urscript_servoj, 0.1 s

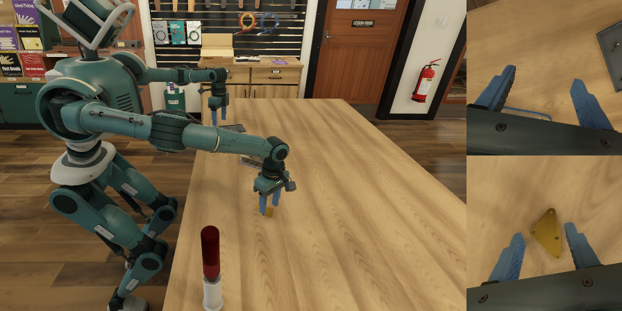R joints 92 26 -117 53 -72 70 73, 605 -254 35, -1 0 -100, -76 -65 1, 50. L joints 67 54 -62 111 80 -102 22, 430 251 123, 0 0 -100, 49 87 0, 69. Torso joints 325. Base. Camera 473 -917 605, 2 87 -50, 100 -1 1
servoj([1.6013, 0.4527, -2.0477, 0.9192, -1.2559, 1.2274, 1.2708]) # right
rq_move(139) # right
servoj([1.1641, 0.9481, -1.0894, 1.9346, 1.3974, -1.7849, 0.3918]) # left
rq_move(95) # left
set_torso([0.325])
set_base([0.000, 0.000, 0.0000])

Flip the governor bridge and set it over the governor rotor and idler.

servoj([1.5784, 0.4446, -2.0478, 0.9001, -1.2593, 1.2116, 1.2624]) # right
set_base([0.000, 0.000, 0.0001])
